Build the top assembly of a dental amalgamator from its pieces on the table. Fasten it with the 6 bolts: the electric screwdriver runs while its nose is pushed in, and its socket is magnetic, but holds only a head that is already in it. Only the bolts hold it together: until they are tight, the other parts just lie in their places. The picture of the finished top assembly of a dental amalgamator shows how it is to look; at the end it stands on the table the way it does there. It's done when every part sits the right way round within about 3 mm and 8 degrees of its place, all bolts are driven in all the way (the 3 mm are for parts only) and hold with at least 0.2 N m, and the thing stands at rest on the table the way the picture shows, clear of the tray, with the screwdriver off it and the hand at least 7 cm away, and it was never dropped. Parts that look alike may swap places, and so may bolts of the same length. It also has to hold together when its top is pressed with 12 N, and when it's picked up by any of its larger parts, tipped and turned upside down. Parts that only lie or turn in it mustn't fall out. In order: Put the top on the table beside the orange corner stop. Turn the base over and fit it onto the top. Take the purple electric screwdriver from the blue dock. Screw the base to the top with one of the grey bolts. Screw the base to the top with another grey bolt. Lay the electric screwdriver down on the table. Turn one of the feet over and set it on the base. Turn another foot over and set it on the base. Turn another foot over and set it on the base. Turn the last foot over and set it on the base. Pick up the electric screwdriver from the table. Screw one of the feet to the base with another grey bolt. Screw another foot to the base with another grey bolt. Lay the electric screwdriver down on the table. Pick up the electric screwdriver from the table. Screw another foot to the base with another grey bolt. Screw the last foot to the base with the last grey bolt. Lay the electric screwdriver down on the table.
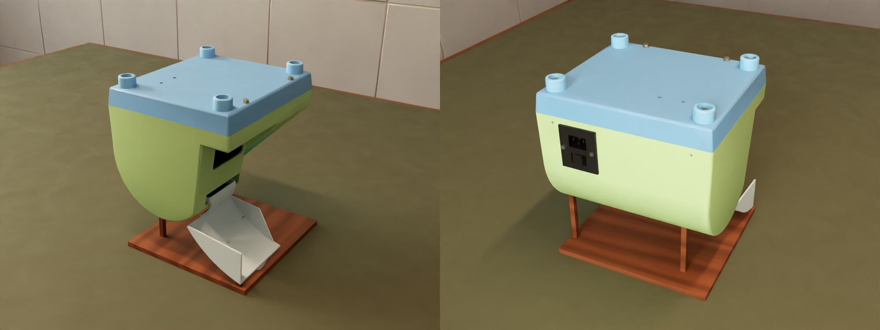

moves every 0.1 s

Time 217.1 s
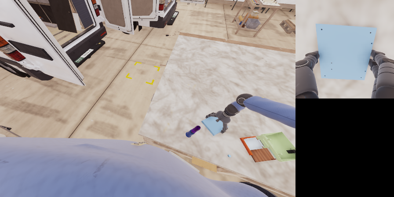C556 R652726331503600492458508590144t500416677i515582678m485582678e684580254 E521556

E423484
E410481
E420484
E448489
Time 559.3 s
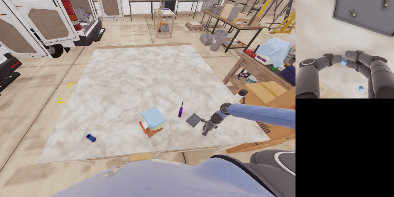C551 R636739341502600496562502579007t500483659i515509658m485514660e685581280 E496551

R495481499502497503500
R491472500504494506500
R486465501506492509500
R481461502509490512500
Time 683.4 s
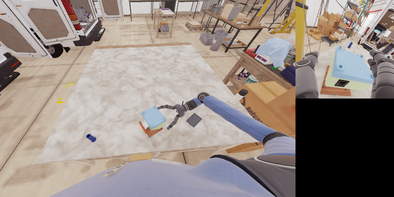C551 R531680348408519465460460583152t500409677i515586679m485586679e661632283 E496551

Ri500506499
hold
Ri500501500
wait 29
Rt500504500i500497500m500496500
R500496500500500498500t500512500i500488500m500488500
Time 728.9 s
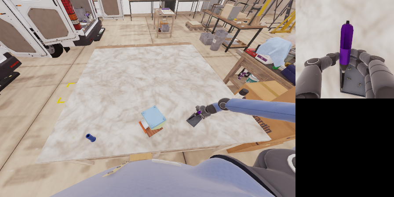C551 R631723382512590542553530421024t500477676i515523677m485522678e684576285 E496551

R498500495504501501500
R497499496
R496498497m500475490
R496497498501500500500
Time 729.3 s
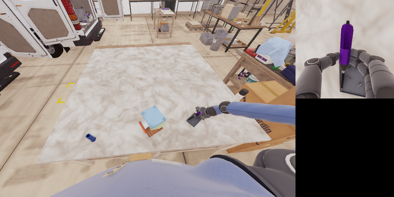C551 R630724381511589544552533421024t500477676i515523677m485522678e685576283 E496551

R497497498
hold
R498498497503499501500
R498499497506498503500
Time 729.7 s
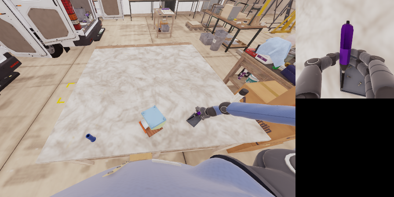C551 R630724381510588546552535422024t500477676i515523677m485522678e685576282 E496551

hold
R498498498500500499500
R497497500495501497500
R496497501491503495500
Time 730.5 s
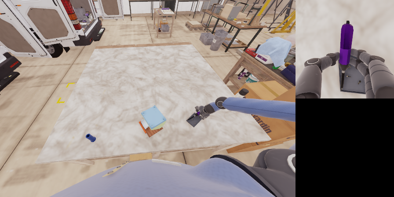C551 R630724381516592536550524417024t500477676i515523677m485522678e683577288 E496551

R505495502
R504496501
R502496501
hold
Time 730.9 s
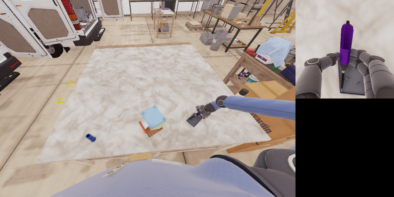C551 R632723382517592536550523417024t500477676i515523677m485522678e683577289 E496551

hold
hold
hold
hold
hold
hold
hold
hold
hold
hold
hold
hold
hold
hold
hold
Ri500476490
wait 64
R499497498
R499498497502500501500
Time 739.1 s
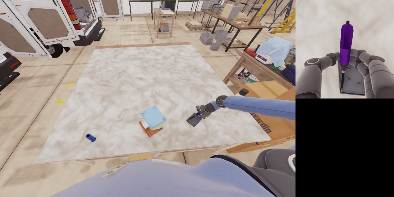C551 R632723382517592536550523417024t500477676i515523677m485522678e683577289 E496551

R498499495505500502500
R498500493507500502500
R497500493507500502500
R497500494505501502500
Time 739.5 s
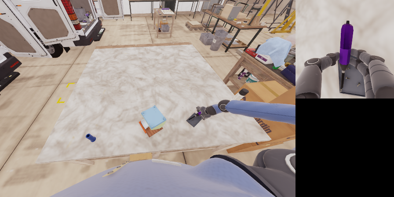C551 R632724380515589543549531419024t500477676i515523677m485522678e685576284 E496551

R497500496504501502500
R496500496
hold
R497497498
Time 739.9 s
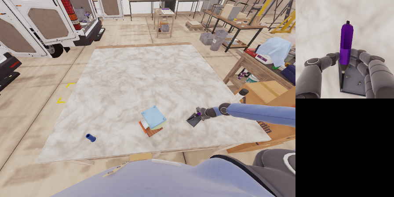C551 R631724379513588546548535419024t500477676i515523677m485522678e685576282 E496551

R497497498502499500500
R497498497504498501500
R499498497505498501500
R498498498
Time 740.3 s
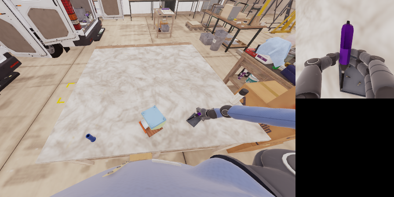C551 R630724379511586550549539422024t500476676i515523677m485522678e686576280 E496551

R497498499499500499500
R496498500493502497500
R497498501490504496500
R498497501490504496500
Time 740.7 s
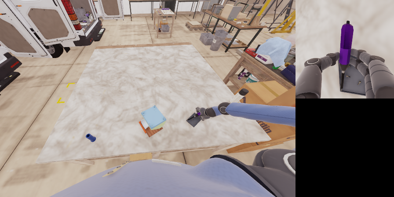C551 R630724379515589543548532418024t500476676i515523677m485522678e684577284 E496551

R501495501493503497500
R504493501496501498500
R507493502m500476490
R506494502
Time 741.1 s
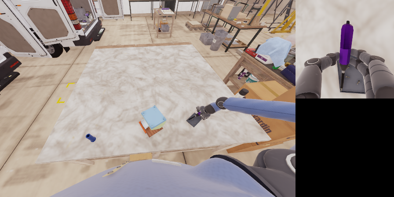C551 R632723380518591537546525415024t500476676i515523677m485522678e683577287 E496551

R503496501
hold
hold
hold
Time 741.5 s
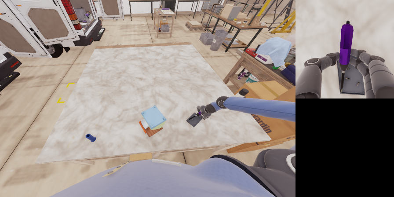C551 R633723381518591536546525415024t500476676i515523677m485522678e683577287 E496551

hold
hold
hold
hold
hold
hold
hold
hold
Rm500476491
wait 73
R500498498502500500500
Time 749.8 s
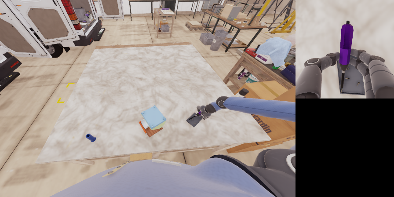C551 R633723381518591537546525415024t500477676i515523677m485522678e683577287 E496551

R500498497505499501500
R500498495509498503500
R500498495512497504500
R501498494513497505500
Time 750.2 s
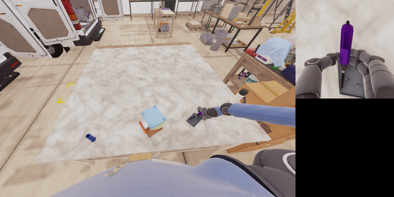C551 R633723380514586548548537420024t500477676i515523677m485522678e686576280 E496551

R500498495513496505500
R500498496510497504500
R500498497507498503500
hold
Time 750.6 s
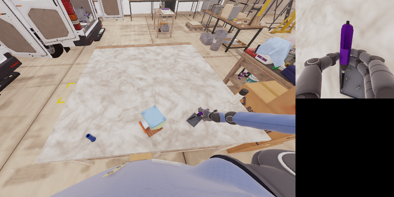C551 R633723379508581558548548427024t500477676i515523677m485522678e688574274 E496551

hold
R499498499501500500500
hold
hold
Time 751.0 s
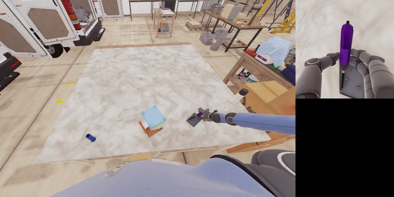C551 R634723379507580559548550428024t500477676i515523677m485522678e688575274 E496551

hold
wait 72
R498498498
R497498498
R495499497
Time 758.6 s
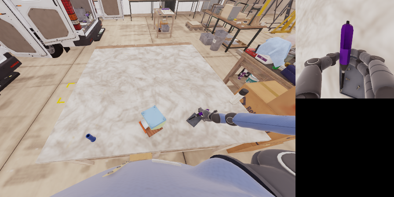C551 R633723379507580560548550428024t500477676i515523677m485522678e688575274 E496551

R495500497500501500500
R495500497
R495499498
R495499498
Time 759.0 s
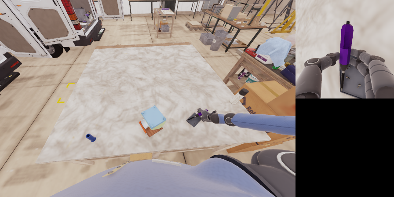C551 R631724378508580559547550427024t500477676i515523677m485522678e687576275 E496551

R496499498
R497498499500498499500
R497498501500497499500e499499504
R496498502500497500500
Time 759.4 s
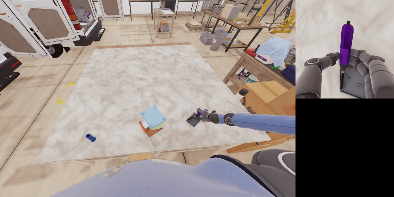C551 R630724379506580559549549428024t500477676i515523677m485522678e687576275 E496551

R496498502500497500500
R496498501500496500500
R496498502500496500500
R496498502500497500500
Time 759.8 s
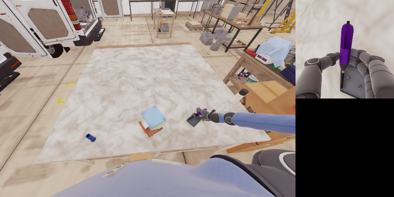C551 R630724380503580560553549431024t500477676i515523677m485522678e687575276 E496551

R496497502501497500500
R496497502501497500500
R497498502500496499500
R497498502500496500500
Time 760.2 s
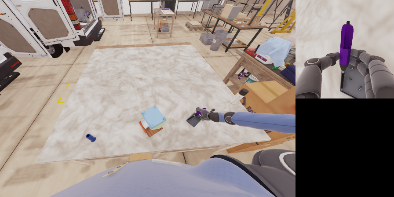C551 R629724382501580560556549433024t500477676i515523677m485522678e687575276 E496551

R497498502500497500500
R497498502500497500500
R496497502
R497497500500499499500
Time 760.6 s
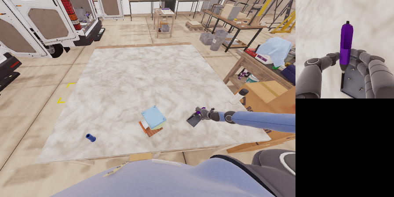C551 R628724383498580560558549435024t500477676i515523677m485522678e687575276 E496551

R497497499499500499500
R497497499496501497500
R497498500492503495500
R496498501489505494500
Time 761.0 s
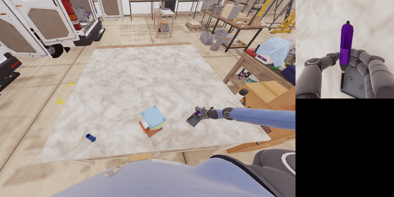C551 R628724383504585553558541430024t500477676i515523677m485522678e686576279 E496551

R496497501488505494500
R496497500488505493500
R496497500487505492500
R496497500487505492500
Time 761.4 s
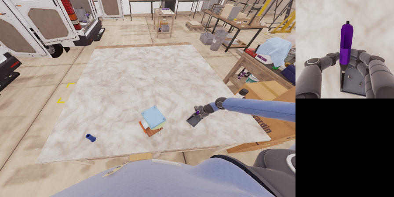C551 R628724383515592537556523421024t500477676i515523677m485522678e682578289 E496551

R496497501487506492500e482509539
R496497501487506492500
R496498501487506493500
R496498500487506492500
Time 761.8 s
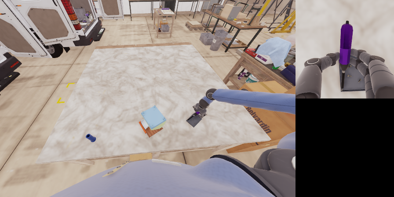C551 R628725383526595519551503414024t500477676i515523677m485522678e675582303 E496551

R496497500487506492500
R495497501487505492500
R495498501487505492500e469510542
R495498501487506492500e467505545
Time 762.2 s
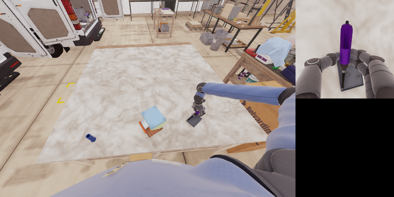C551 R627724384536593500544483412024t500477676i515523677m485522678e665586319 E496551

R496498501487506492500m500475490e465501545
R496498501488506492500e463499544
R496498501488506492500e460497544
R496499501487505492500e455492546
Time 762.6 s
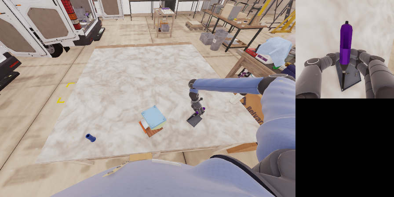C551 R627724384544588481535464414024t500476676i515523677m485522678e651584336 E496551

R496498501488505493500e452488546
R497496502490504494500e458489538
R500495502493503495500e468493527
R503494502e480494516
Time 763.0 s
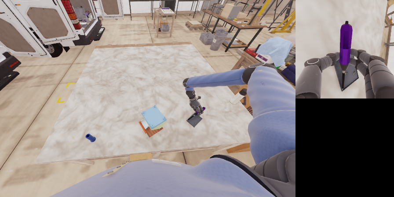C551 R628723384549581468528450418024t500476676i515522677m485522678e636579351 E496551

R505493502t500529487e490493508
R506494502500501499500e494494506
R504496501e494496505
R502496501
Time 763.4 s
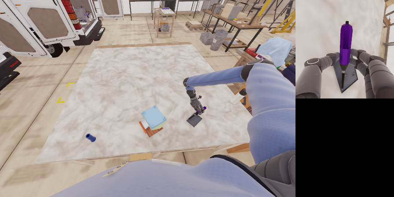C551 R630723385550580467527450418024t500476676i515522677m485522678e633576354 E496551

hold
hold
hold
hold
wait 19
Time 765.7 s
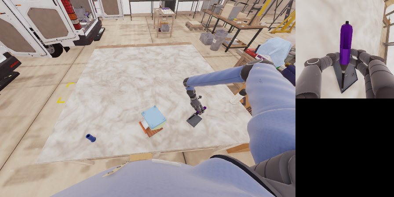C551 R630723385550580467527450418024t500476676i515522677m485522678e633576354 E496551

hold
hold
hold
Ri500477491
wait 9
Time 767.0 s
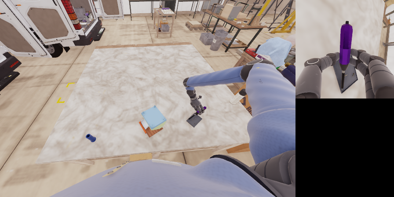C551 R630723385550580467527450418024t500476676i515522677m485522678e633576354 E496551

hold
hold
hold
hold
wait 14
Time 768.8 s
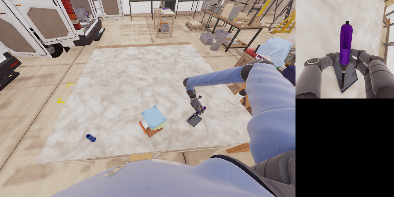C551 R630723385550580467527450418024t500476676i515522677m485522678e633576354 E496551

hold
hold
hold
hold
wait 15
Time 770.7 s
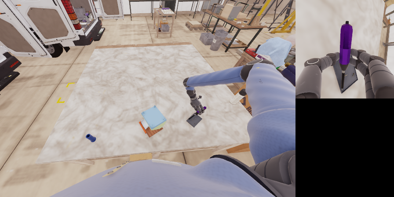C551 R630723385550580467527450418024t500476676i515522677m485522678e633576354 E496551

hold
hold
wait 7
R499494499
R498490500500501501500e500495502
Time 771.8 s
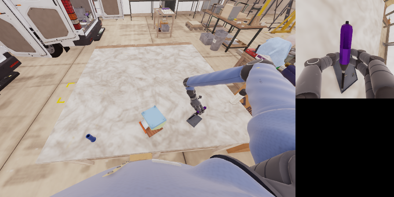C551 R630723385550580467527450418024t500476676i515522677m485522678e633576354 E496551

R494485502501504501500e498487504
R489481505502508502500e496483506
R482475508503513503500e496479506
R476473509504518504500e496478505
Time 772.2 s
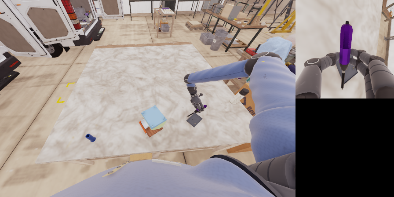C551 R626714388543583464519453414024t500476676i515522677m485522678e633566355 E496551

R471471510504523505500e498480503
R466471511504527506500e498480503
R462472510503529506500
R460471509501529506500e502491499
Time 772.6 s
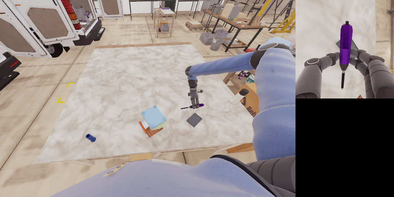C551 R612704392522588458489459409024t500476676i515522677m485522678e634558356 E496551

R458470506499529505500i500478492e498489502
R455468504497529505500e499491501
R454466502496529505500i500478491e499489501
R454469497494528504500e501494499
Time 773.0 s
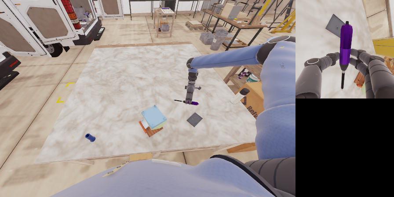C552 R593691394497587451456455422024t500476676i515523677m485522678e635551355 E496551

R455467497493527503500e502494499
R455471493491527503500e503497498
R455469491490526503500
R455467489489525503500e511505492
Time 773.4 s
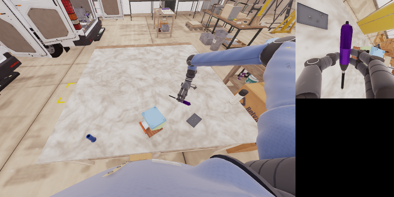C551 R574681392474581448433446450024t500476676i515523677m485522678e638552353 E496551

R456470484487524503500
R457469483486523503500
R457470482484522502500
R458471480483521502500
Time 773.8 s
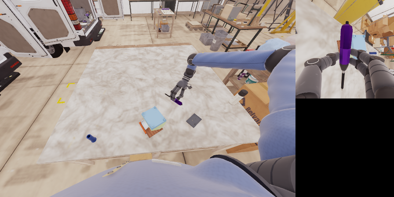C551 R555670386454570445423438486024t500476676i515522677m485522678e645558347 E496551

R459472478482520502500
R459473475481520502500
R459473473479519502500e518527481
R461474470478517502500
